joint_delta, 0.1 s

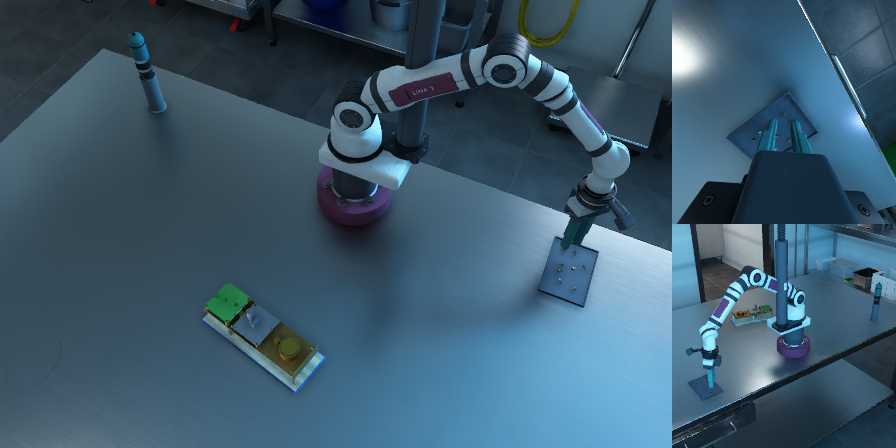R joints -99 50 83 -19 53 -140, -59 479 47, 5 4 -100, -74 67 -2, 20. Camera 804 348 1128, -52 -25 -82, -44 90 0

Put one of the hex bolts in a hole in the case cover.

R496502503492489351500
